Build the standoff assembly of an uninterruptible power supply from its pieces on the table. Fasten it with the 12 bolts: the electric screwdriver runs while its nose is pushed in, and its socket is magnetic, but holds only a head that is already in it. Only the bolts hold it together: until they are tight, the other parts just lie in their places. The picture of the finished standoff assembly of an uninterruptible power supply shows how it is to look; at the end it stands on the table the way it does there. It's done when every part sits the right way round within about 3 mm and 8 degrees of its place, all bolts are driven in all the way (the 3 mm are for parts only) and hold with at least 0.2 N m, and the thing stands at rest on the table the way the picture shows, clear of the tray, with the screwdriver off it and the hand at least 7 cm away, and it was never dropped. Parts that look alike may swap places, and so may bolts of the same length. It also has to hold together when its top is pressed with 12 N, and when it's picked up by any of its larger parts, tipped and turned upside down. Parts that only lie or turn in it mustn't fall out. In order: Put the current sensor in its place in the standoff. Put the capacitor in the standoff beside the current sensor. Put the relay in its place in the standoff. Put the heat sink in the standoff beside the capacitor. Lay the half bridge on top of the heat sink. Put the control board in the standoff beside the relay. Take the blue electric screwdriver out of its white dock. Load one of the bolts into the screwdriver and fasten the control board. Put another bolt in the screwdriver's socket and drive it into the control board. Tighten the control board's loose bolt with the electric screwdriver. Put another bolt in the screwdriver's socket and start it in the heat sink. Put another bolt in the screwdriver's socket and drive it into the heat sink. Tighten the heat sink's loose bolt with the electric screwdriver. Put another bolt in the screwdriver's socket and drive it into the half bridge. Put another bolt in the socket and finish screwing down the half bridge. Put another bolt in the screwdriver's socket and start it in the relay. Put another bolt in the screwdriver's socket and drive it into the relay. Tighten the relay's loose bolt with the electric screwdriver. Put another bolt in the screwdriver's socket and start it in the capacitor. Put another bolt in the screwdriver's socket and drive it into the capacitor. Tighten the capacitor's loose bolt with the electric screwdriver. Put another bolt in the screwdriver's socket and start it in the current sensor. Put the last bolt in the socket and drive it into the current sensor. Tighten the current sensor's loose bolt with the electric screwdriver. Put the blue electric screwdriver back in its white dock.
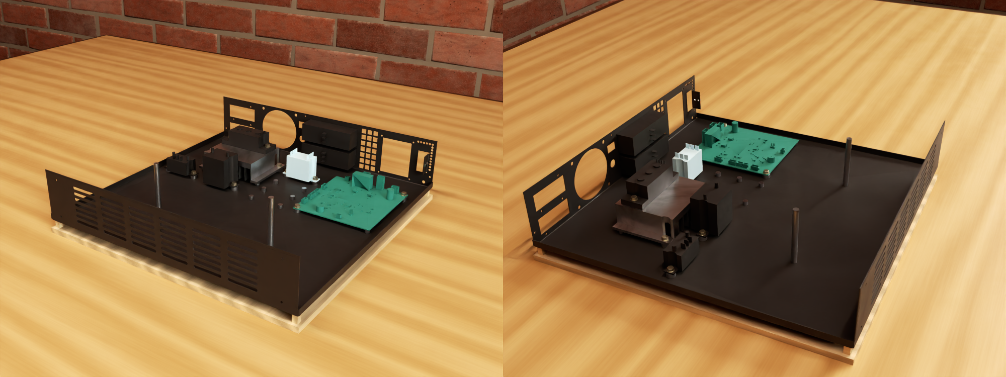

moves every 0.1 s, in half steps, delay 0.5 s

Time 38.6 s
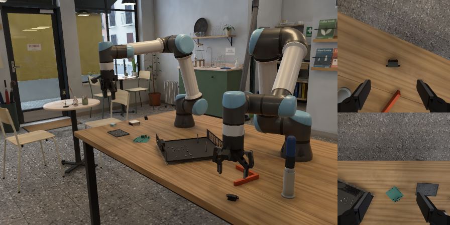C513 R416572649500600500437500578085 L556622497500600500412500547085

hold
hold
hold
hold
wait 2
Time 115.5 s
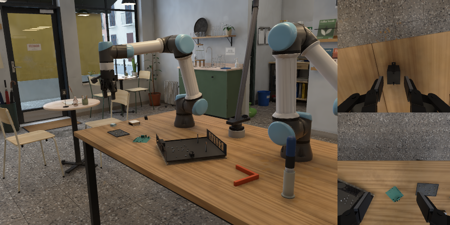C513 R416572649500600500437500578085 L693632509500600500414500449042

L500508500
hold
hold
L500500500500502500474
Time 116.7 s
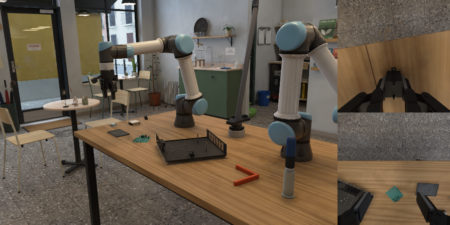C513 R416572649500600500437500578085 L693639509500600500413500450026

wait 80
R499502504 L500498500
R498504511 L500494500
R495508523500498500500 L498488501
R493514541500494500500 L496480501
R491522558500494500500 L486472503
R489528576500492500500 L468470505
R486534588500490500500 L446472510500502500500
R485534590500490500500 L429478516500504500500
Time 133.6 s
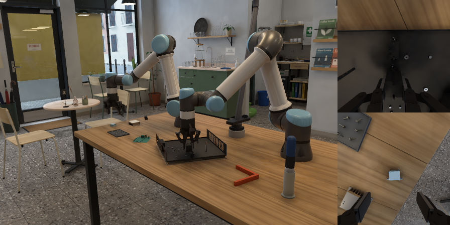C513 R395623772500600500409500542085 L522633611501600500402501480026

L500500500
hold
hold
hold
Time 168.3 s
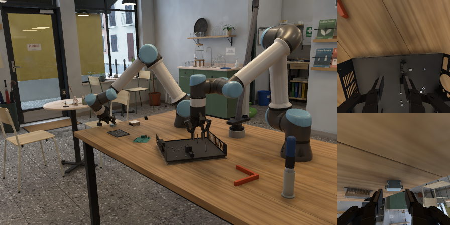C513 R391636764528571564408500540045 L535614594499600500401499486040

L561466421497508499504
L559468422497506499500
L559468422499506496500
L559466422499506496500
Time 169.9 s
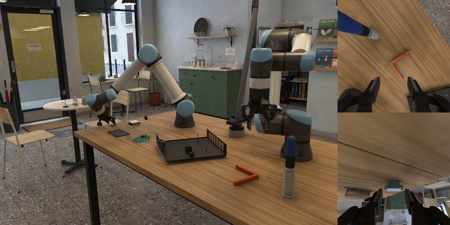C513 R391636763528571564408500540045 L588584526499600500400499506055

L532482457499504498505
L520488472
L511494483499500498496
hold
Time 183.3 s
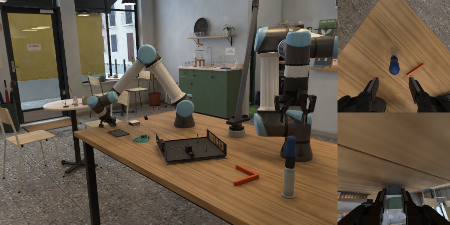C513 R392639767528571565408500539029 L609572499500600500401500514060

R561478462493506517500
R573482455492506520500
R582484450489508523500
R586488449487508524500
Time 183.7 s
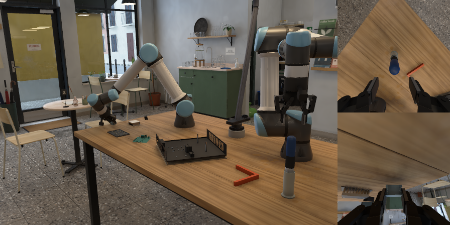C513 R394635766527571565408498540029 L609572499500600500401500514060

R586488449488508521500
R585488447488510521500
R583488446486510522500
R582490444486510522500
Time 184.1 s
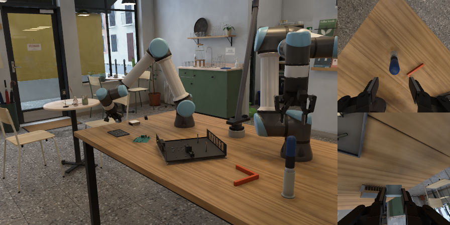C513 R406630758519577560410489543029 L609572499500600500401500514060

R579492441486510522500
R575494436485510522500
R572498428484510520500
R566500424484510520500
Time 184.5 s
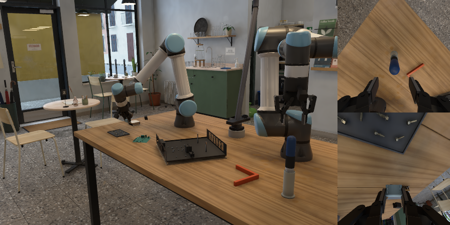C513 R426627747508585552416477550029 L609572499500600500401500514060

R565500420482510521500
R561500419482510521500
R559500420482510521500
R561500419480510522500
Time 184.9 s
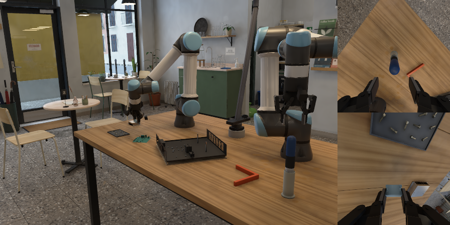C513 R443625733495590543425468558029 L609572499500600500401500514060

R562500417479512520500
R562500417479510520500
R562502417479510520500
R559500416479510518500
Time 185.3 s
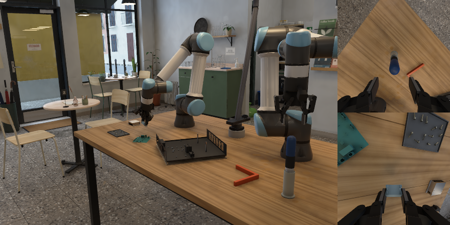C513 R458625716482593533436464568029 L609572499500600500401500514060

R554500418481510517500
R551500414479508518500
R547500409478508516500
R542500407478508516500
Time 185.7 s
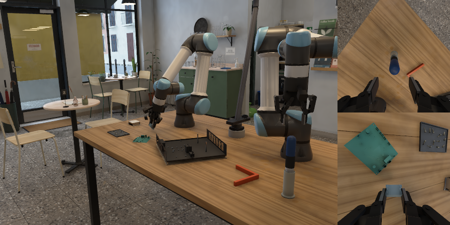C513 R472625698469592522448464578029 L609572499500600500401500514060

R536500403479508518500
R531500400478508516500
R528500399478508516500
R530500398478508516500
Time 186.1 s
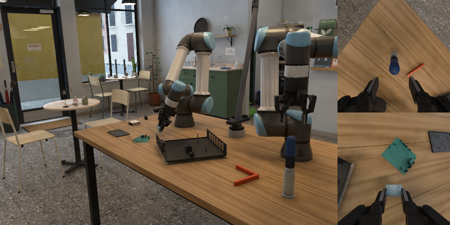C513 R485625680456589511460469586029 L609572499500600500401500514060

R531502400476506517500
R529504407478504516500
R527506414479504514500
R521512427482504510500
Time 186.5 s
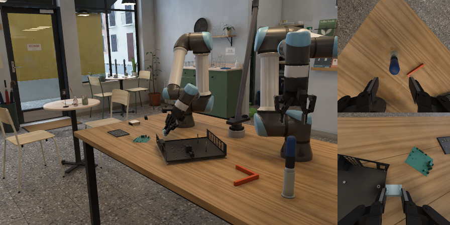C513 R493625659446584501470479593029 L609572499500600500401500514060

R516522443486504509500
R509528465492502507500
R504528482
R500522494498498501500
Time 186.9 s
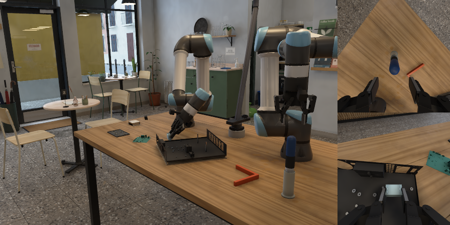C513 R500625638436576492477491597029 L609572499500600500401500514060

R499516498
R499508498
hold
hold
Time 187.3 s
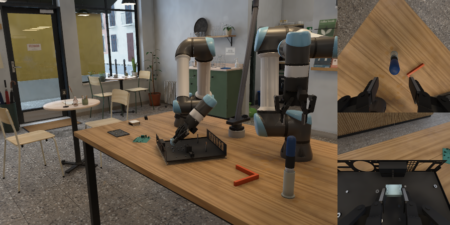C513 R504629626430571487481499598029 L609572499500600500401500514060

hold
hold
hold
hold
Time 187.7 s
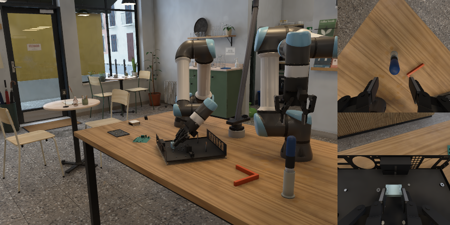C513 R504633625430570486480500598029 L609572499500600500401500514060

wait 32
R500502500
R500504500
R500506500499498498500
R500506500
R500506500
R500506500
R500504500
R500504500
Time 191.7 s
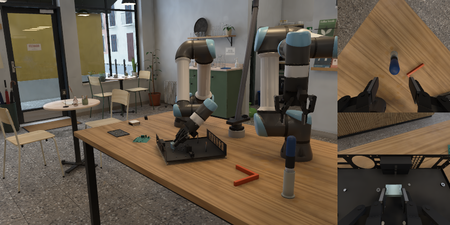C513 R504633625431571486480500598029 L609572499500600500401500514060

R500500500
hold
hold
hold
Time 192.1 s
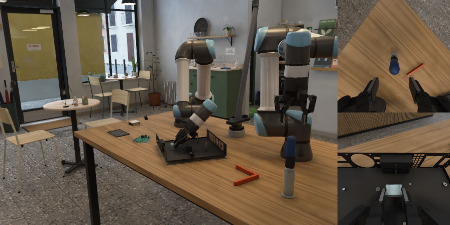C513 R504634625431571485479500598029 L609572499500600500401500514060

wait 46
R500500500500500500514
R500500500500500500509
hold
hold
hold
hold
hold
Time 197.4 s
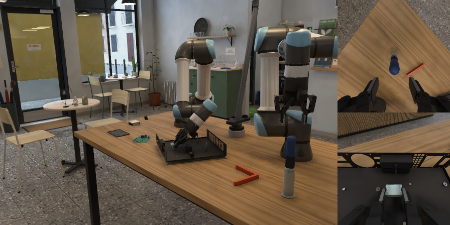C513 R504634625431571485479500598032 L609572499500600500401500514060

R502498499
R504496501
R510490503
R515482505500502500504
R515476512497504499500
R510470524494508496500
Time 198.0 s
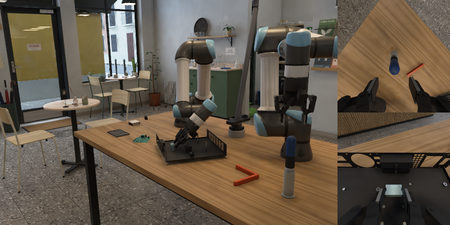C513 R504634625431571485479500598039 L609572499500600500401500514060

R499464539488514491500
R485460554483520487500
R469466570480526484500
R458470580477530483506
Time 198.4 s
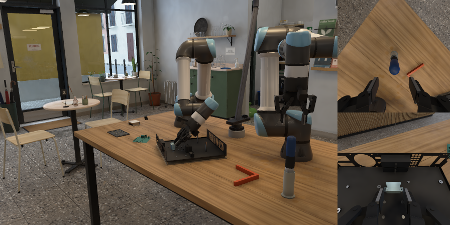C513 R507631626431571486480500598043 L609572499500600500401500514060

R453478584477534483500
R453486589476538481509
R450492592476540481500
R450498592478540480503
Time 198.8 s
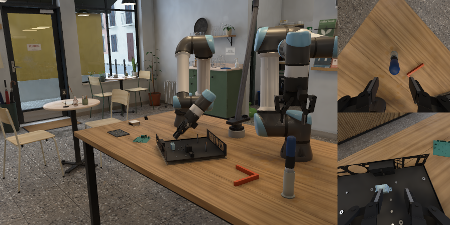C513 R505624636435574486492512599043 L609572499500600500401500514060

R448500594478540480500
R450500592481540481504
R449500590481542483500
R448500593481544483503
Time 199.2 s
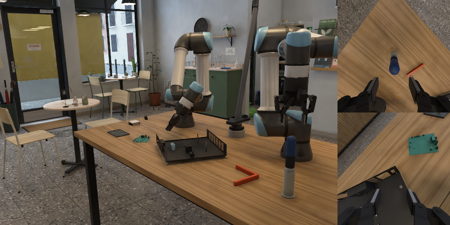C513 R495619655442581487520530593052 L609572499500600500401500514060

R450500592483544483500
R450500592485544482504
R453500589487542481500
R451500591486544484504
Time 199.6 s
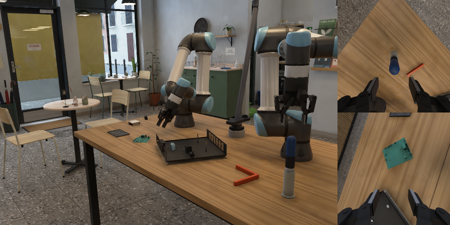C513 R484619675451587489551539576058 L609572499500600500401500514060

R450500594488546483500
R451498589490544482503
R451498589490544484500
R450498592490546484504
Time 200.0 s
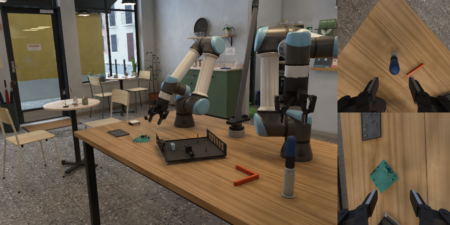C513 R473620695460591491578538550064 L609572499500600500401500514060

R450498592492546484500
R450500594495546485503
R451500591495546485500
R450500592497548484504
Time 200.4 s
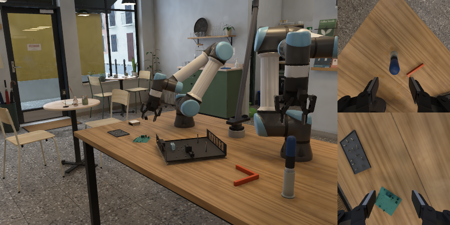C513 R462620715470595493594530517070 L609572499500600500401500514060

R451500589499546485500
R451500591499546485503
R451500591499546485500
R453502589502546487503
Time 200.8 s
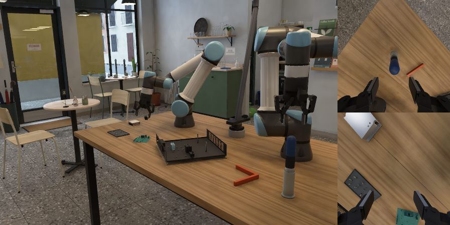C513 R451620736480598495596519481076 L609572499500600500401500514060

R456502579502542489500
R464500566503534490500
R475500545502522495500
R483500529503514497500
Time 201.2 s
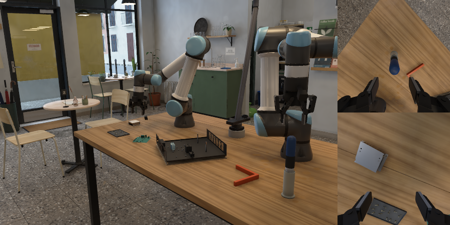C513 R440619756491600497585506448083 L609572499500600500401500514060

R490500514504508499500
hold
hold
hold
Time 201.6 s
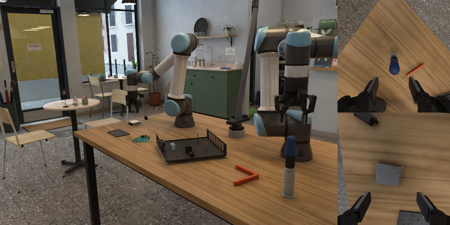C513 R431620772499600499567500425085 L609572499500600500401500514060

R500500500
hold
hold
hold
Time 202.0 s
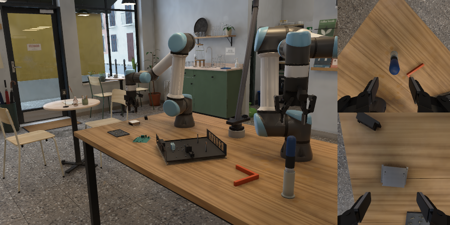C513 R430620775500600500563500422085 L609572499500600500401500514060

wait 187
R500506500
R500514500498502501500
R503528501498506501500
R505540502500508500500
R507548502500508500500
R505550502500510500500
R505546502500508500500
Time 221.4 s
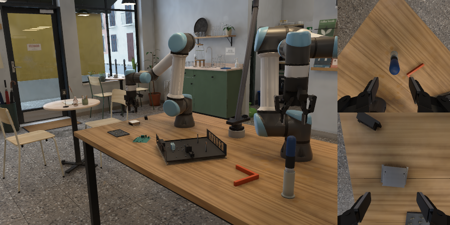C513 R430620775500600501563500422085 L609572499500600500401500514060

R503536503501506502500
R503524503
R501512502
hold
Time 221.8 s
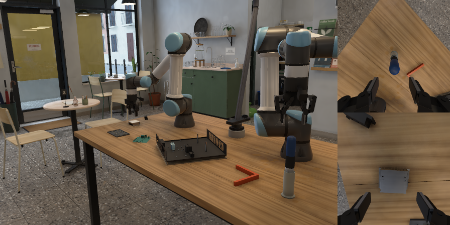C513 R430628775500600500559500419085 L609572499500600500401500514060

hold
hold
hold
hold
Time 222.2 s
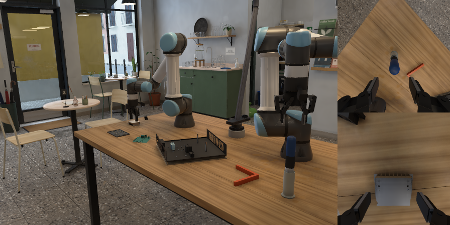C513 R431637776500600499555500416085 L609572499500600500401500514060

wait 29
R500502500
R500504500
R500506500
R500512500
R500516500
R502516499
R502516499
